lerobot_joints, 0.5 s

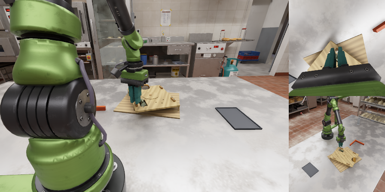R joints 5 15 -14 125 -7 46 -7, 312 -99 70, 0 0 -100, 47 88 0, 12. Camera -174 -122 314, 90 -2 -43, -3 -100 -1
{"j1.pos": 4.7, "j2.pos": 15.4, "j3.pos": -14.0, "j4.pos": 125.3, "j5.pos": -6.6, "j6.pos": 46.2, "j7.pos": -6.6, "grip.pos": 13}

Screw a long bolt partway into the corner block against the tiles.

{"j1.pos": 13.0, "j2.pos": 15.3, "j3.pos": -6.0, "j4.pos": 124.9, "j5.pos": -9.6, "j6.pos": 46.5, "j7.pos": -48.5, "grip.pos": 13}
